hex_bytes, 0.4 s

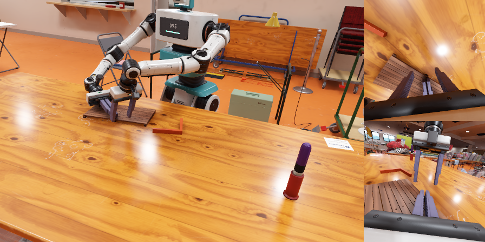R -281 537 1116, 62 29 -73, -76 0 -65, 6. L -237 519 1065, -24 93 28, -76 0 -65, 71. Base. Camera 570, 3 44 90, 100 -7 0

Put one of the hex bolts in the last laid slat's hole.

800800800800800800D5E800800800800800800726800800800
